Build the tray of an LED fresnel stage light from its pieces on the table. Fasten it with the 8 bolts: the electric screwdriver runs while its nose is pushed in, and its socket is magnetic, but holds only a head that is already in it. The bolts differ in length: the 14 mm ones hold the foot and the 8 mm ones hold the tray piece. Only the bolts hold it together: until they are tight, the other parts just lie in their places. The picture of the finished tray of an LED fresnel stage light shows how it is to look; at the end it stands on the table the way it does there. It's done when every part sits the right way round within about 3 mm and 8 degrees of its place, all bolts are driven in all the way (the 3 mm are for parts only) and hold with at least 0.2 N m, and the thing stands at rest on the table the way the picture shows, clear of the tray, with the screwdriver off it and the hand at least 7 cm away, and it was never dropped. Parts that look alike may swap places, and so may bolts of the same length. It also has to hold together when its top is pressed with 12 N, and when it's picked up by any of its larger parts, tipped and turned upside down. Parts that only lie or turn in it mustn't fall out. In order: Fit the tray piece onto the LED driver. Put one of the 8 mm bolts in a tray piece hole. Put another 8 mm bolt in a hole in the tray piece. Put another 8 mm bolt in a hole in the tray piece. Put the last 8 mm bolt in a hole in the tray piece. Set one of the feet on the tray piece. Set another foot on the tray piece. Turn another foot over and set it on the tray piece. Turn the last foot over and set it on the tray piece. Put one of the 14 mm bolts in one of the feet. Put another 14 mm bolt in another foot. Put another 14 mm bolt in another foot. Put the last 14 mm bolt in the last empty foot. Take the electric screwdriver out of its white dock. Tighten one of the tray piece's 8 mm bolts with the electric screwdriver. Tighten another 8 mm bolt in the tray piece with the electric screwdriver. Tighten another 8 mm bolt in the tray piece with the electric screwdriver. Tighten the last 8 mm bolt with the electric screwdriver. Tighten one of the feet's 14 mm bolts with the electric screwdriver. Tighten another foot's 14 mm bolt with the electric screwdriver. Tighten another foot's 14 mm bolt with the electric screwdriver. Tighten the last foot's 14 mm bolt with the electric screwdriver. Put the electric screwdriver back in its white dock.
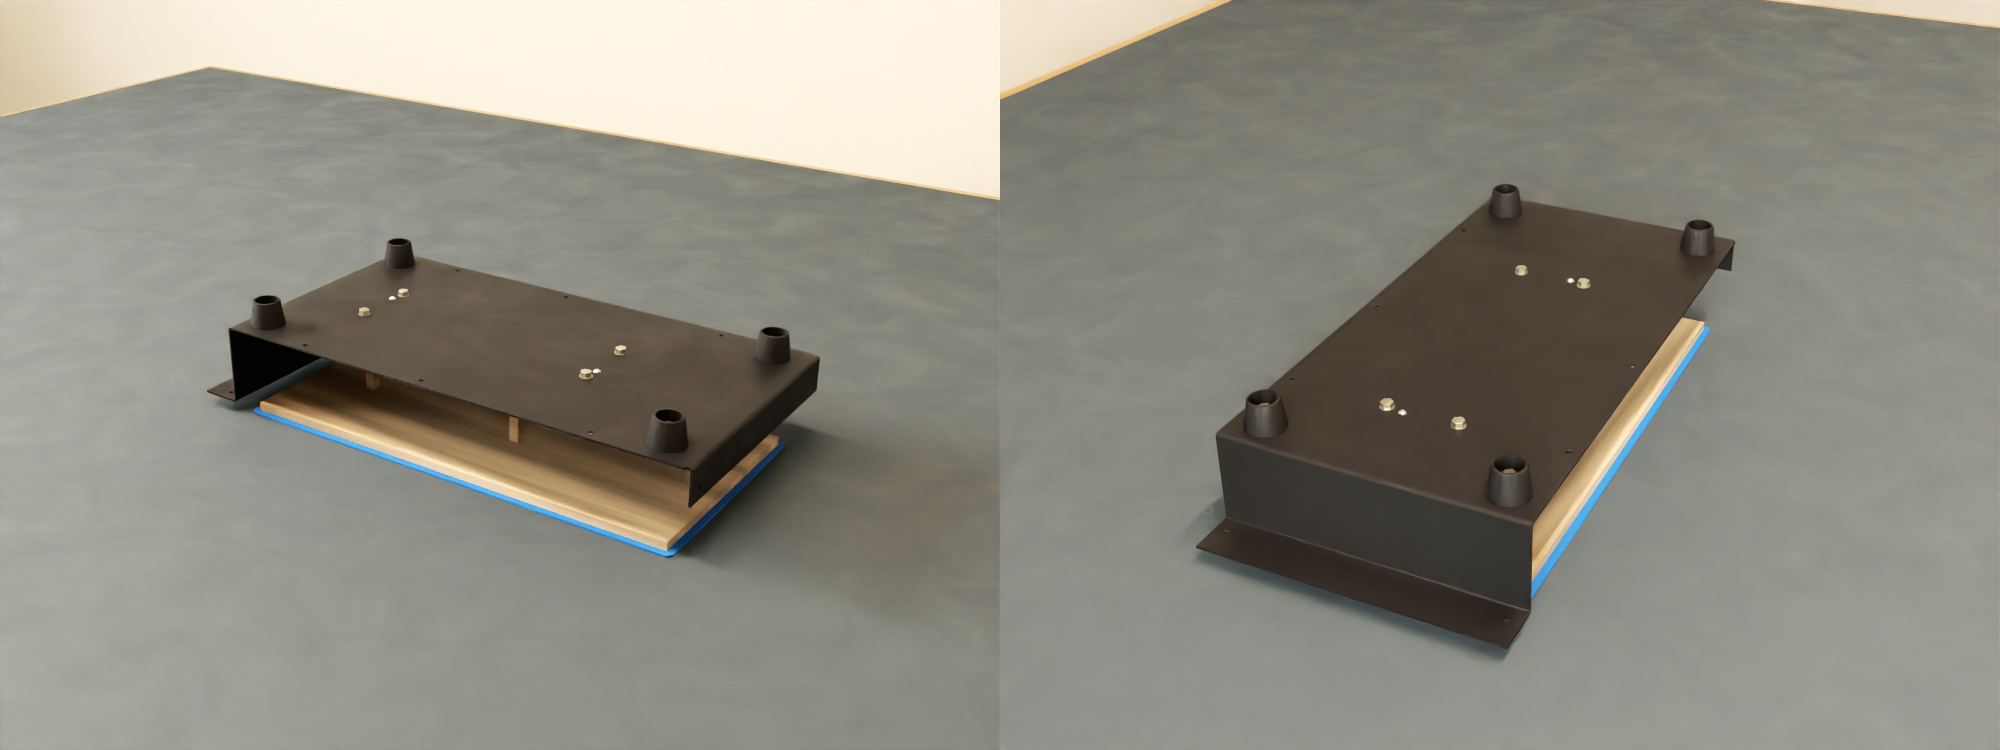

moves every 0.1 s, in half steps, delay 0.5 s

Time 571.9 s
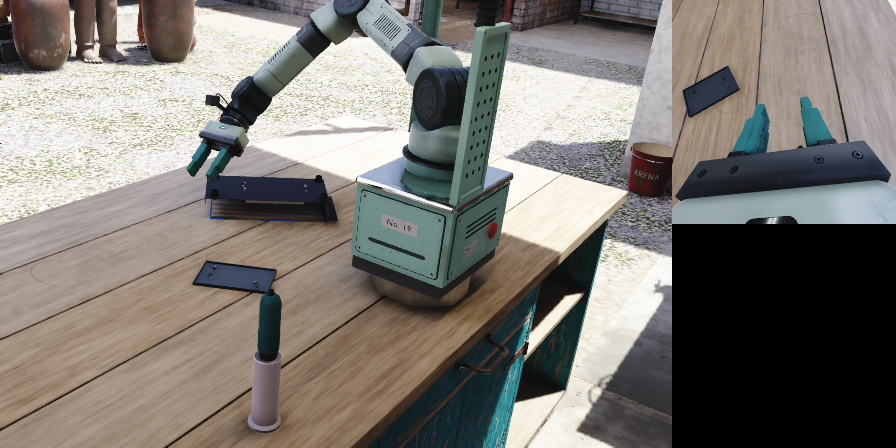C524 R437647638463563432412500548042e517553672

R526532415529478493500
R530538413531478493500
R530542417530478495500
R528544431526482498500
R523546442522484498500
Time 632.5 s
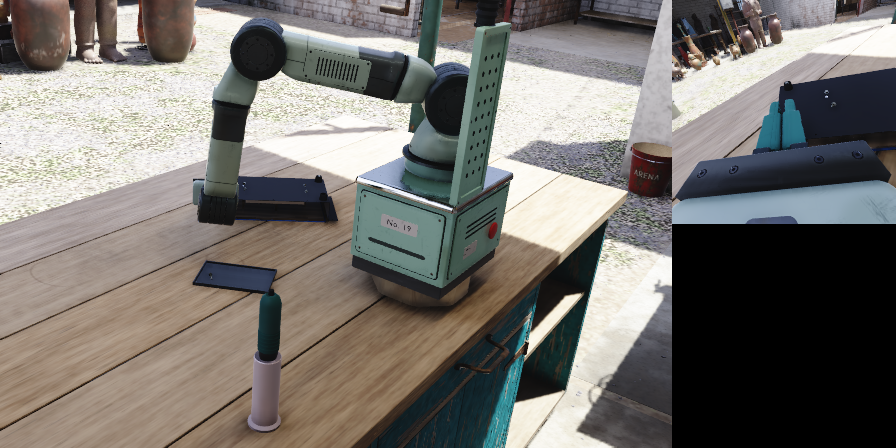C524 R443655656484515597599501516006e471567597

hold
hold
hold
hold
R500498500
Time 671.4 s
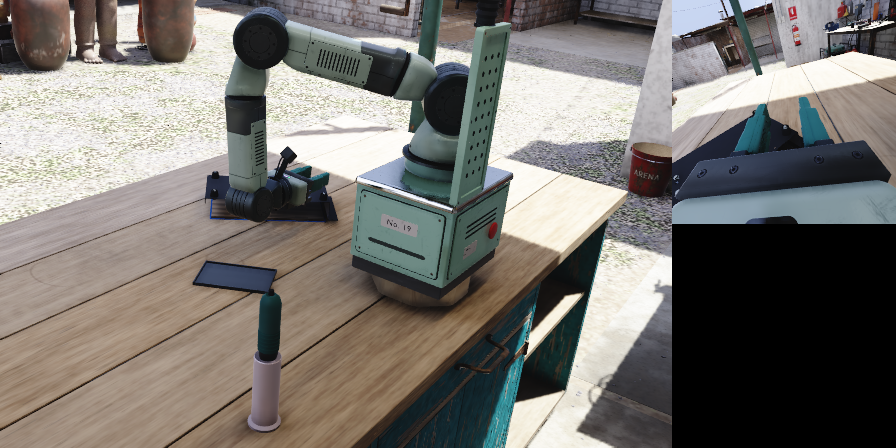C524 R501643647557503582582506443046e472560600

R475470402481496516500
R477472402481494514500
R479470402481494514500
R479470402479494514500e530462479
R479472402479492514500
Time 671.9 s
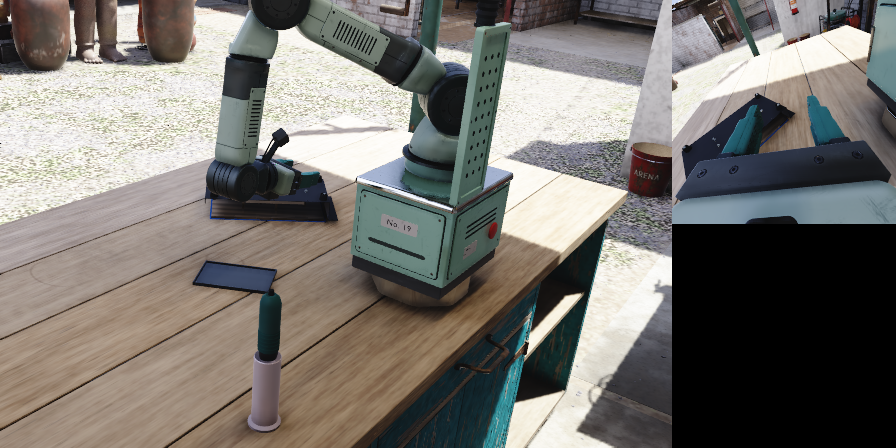C524 R494634624554520582582512444058e479542588

R480474399477492512500
R482476399477492512500
R484480401477490512500
R488482397475488510500
R490482398475490510500
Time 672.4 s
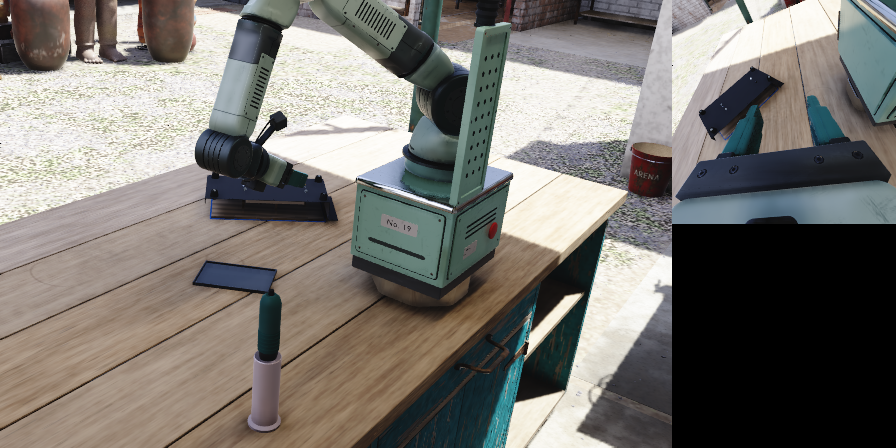C524 R487625594544544579583514446058e488529580

R492480396475490510500
R494482396475488508500
R496482398475486508500
R496482400473486509500
R496482396471486507500
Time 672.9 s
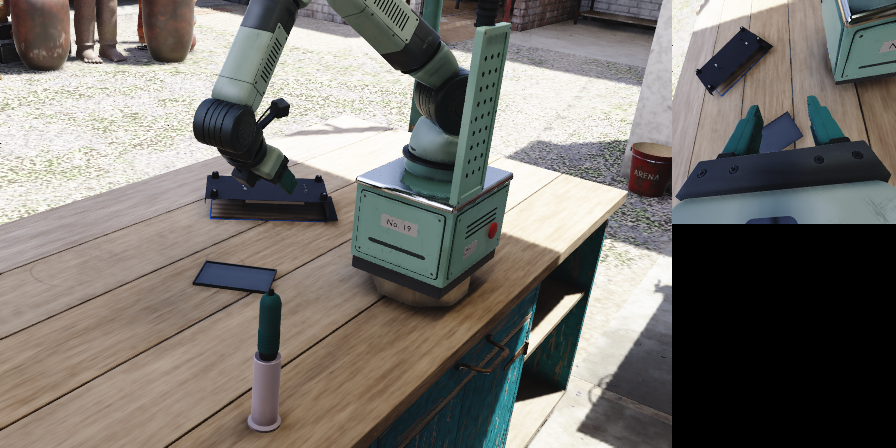C524 R483618566530564570587512451058e495523573

R496486398473486507500
R498488394473486507500e502510478
R502490395472484505500
R506490397470484505500
R512490398470484505500
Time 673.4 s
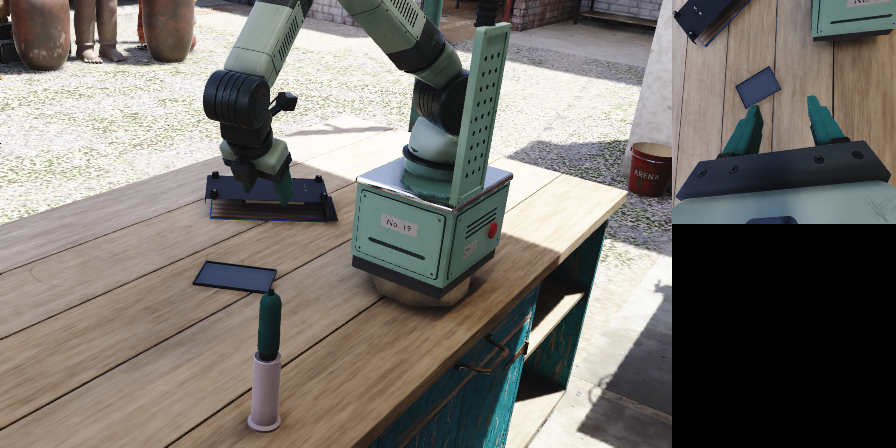C524 R481613537517582555591509459058e501520567

R516490394470484503500
R518492396470482503500
R519496400472482503500
R518506414474484502500
R515516428478488502500
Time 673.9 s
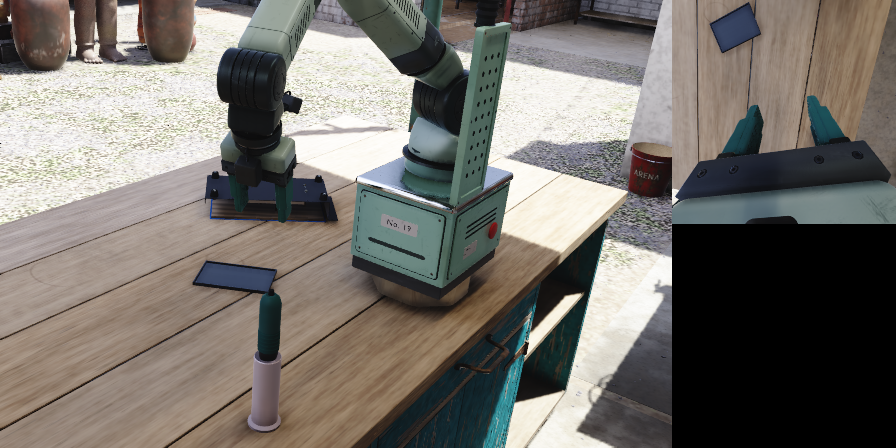C524 R481609509506594533596504471058e502522560

R509530449484492502500
R505542469490494499500
R503552486494496499500
R500558496
R500562500
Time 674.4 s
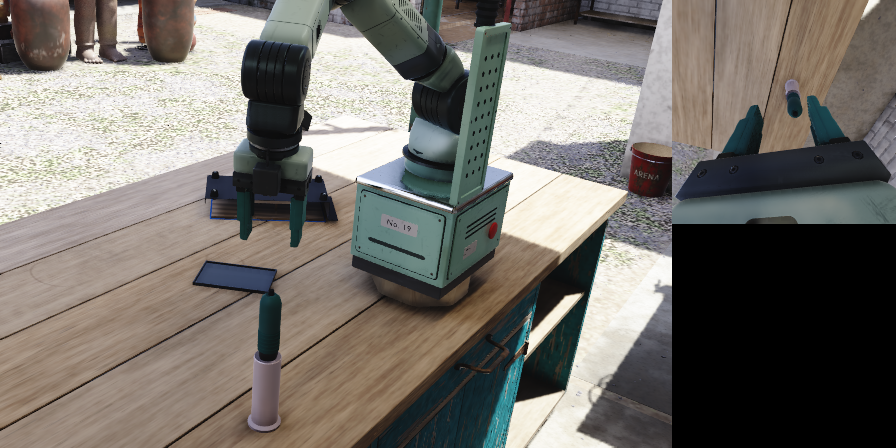C524 R487608482501600509599501486058e504525553

R500564502
R500554500
R500546500
R500534500e489520495
R498522500
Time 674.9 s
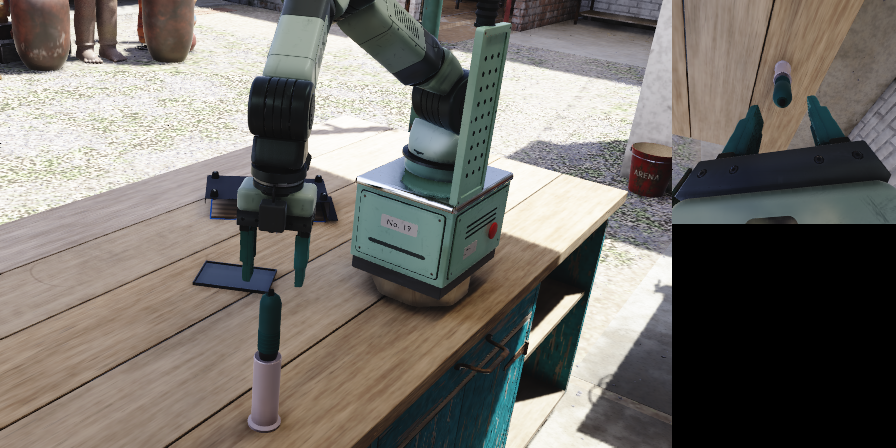C524 R488620474500600500600500491058e502531549

R498512500
hold
hold
hold
hold
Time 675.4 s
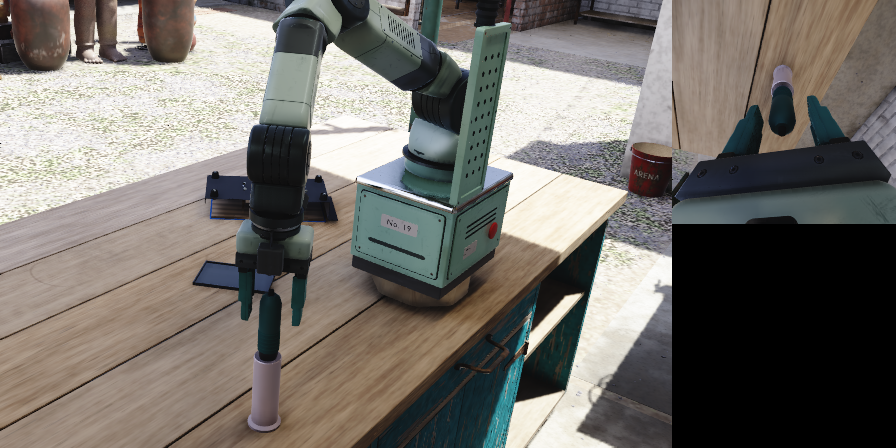C524 R488634474501600500600499491058e499538546

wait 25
R500502500
R500508500
R500514500
R500516500
R500512500
R500506500
hold
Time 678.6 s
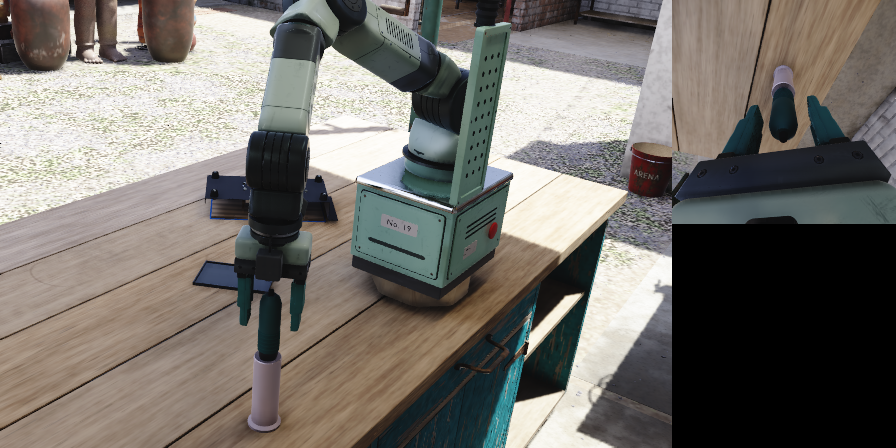C524 R488635474500600500600500491058e499539546

R500500500500500500460
R500500500500500500460
R500500500500500500460
R500500500500500500461
hold
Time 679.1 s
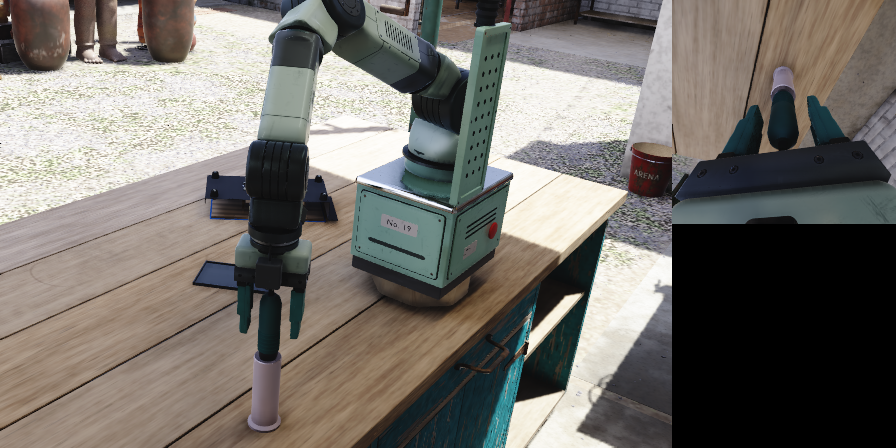C524 R488638474500600500600500491058e498540545

hold
hold
hold
hold
hold
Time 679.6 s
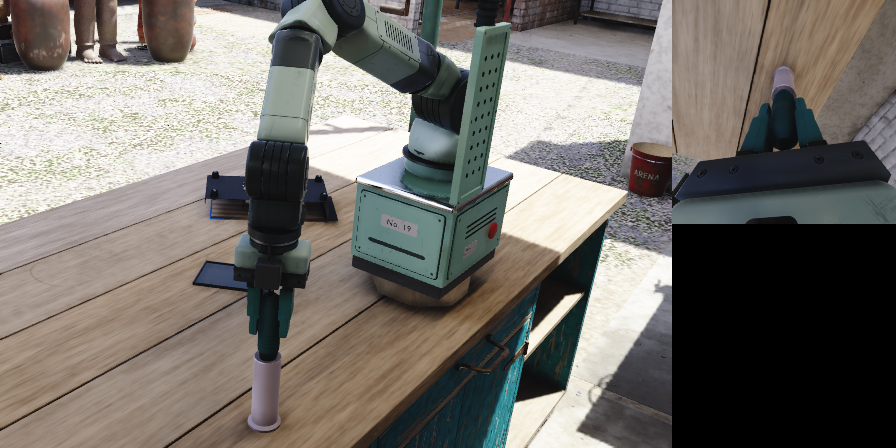C524 R488638474500600500600500491030e498540545

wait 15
R502496500
R502488500
R500472500
R498454500
R498438500
R500428498
R500424498
R498422498
R498424502
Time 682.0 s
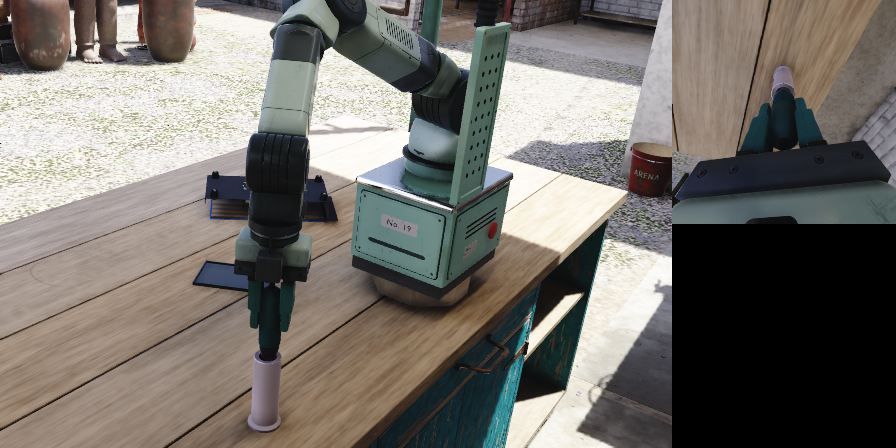C524 R488636474500600500600500491030e499539545

R497430508500502500500
R496438518500504500500
R496452539500508500500
R494470561500512500500e503460554
R490488581500516500500
